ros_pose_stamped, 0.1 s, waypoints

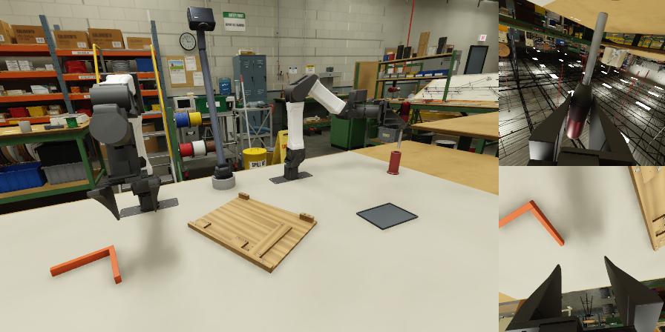R 362 -300 903, 31 0 -95, 0 100 1, 75. L 234 726 988, 77 64 0, -64 77 0, 35. Camera 891 -222 1161, -88 34 -33, 38 93 -5
right_pose: {position: {x: 0.3616, y: -0.3005, z: 0.9030}, orientation: {x: 0.002, y: 0.987, z: 0.002, w: 0.158}}
right_gripper: {position: 0.0749}
left_pose: {position: {x: 0.2341, y: 0.7257, z: 0.9884}, orientation: {x: -0.243, y: 0.666, z: 0.241, w: 0.663}}
left_gripper: {position: 0.0349}

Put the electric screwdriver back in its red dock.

right_pose: {position: {x: 0.3616, y: -0.3005, z: 0.9028}, orientation: {x: 0.001, y: 0.987, z: 0.004, w: 0.161}}
left_pose: {position: {x: 0.2308, y: 0.7269, z: 0.9817}, orientation: {x: -0.246, y: 0.662, z: 0.242, w: 0.665}}
left_gripper: {position: 0.0249}
